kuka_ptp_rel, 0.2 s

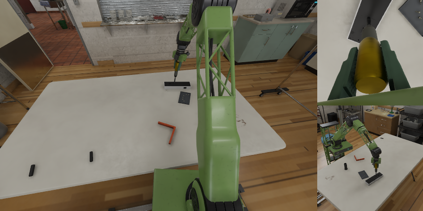R joints -3 44 83 7 58 47, 948 74 191, -7 10 -99, -74 -67 -1, 34. Torso joints 587. Base. Head 2 48. Camera 19 197 746, 67 2 -74, 3 -100 0

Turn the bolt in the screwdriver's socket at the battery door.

PTP_REL {A1 -0.03, A2 -0.06, A3 -0.13, A4 -0.02, A5 0.20, A6 0.06}
GRIP(0.0)
